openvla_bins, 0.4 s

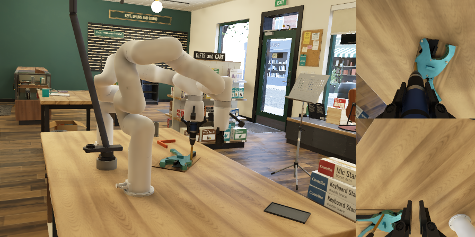R 187 94 1471, -5 98 17, -34 14 -93, 14. L 77 56 1684, -5 99 16, -99 -6 9, 35. Camera 1293, 6 -98 -17

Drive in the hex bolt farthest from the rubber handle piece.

128 128 128 128 128 128 39 126 99 114 128 128 128 58
